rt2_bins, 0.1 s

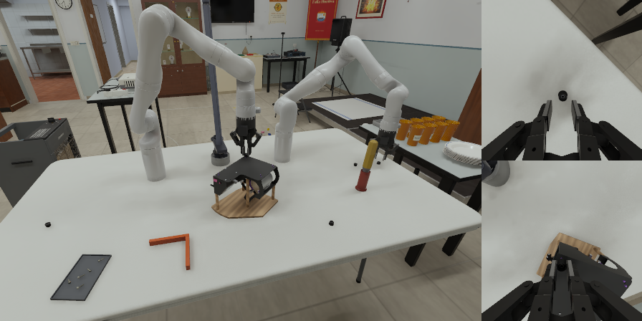R 285 63 963, 1 1 -100, 51 86 1, 15. L 247 793 812, 0 0 -100, 77 64 1, 31. Camera 1146 -181 1410, -85 22 -49, 25 97 -1

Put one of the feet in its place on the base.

0 128 128 128 128 128 128 255 128 128 128 128 128 128 163
